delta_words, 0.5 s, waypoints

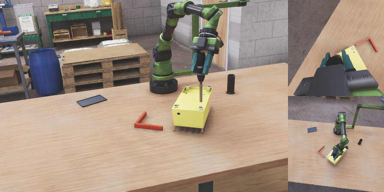R 189 324 1011, -30 87 -40, -80 0 61, 37. Camera 604, -3 38 93, 100 7 0

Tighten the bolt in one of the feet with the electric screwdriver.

R left 1 down 9 near 6 tipaway 2 close 37
